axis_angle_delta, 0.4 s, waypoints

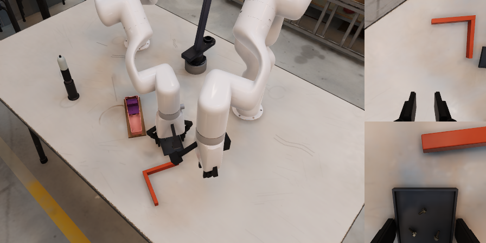R 391 209 16, 0 0 -100, 85 -53 0, 84. L 489 451 189, 1 0 -100, -50 -87 0, 28. Camera 933 750 1001, -49 -43 -76, -67 74 1

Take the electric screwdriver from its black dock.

right position: -0.1 0.0 1.4; rotation: -0.12 -0.97 0.21 0.1; gripper: 8.9
left position: 0.0 0.0 0.0
